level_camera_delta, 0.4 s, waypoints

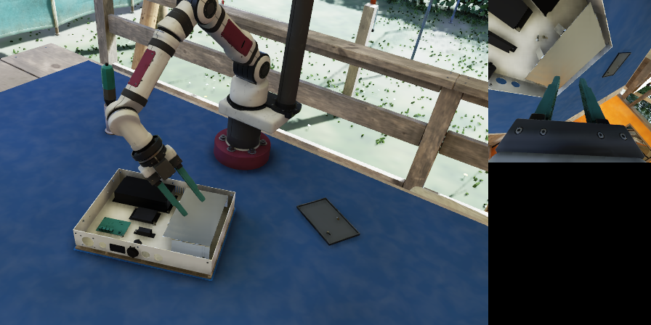R -56 659 744, 58 81 -7, 72 -47 52, 39. Camera 768, 6 58 81, 100 -9 0

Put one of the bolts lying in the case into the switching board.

R482505505543535489494
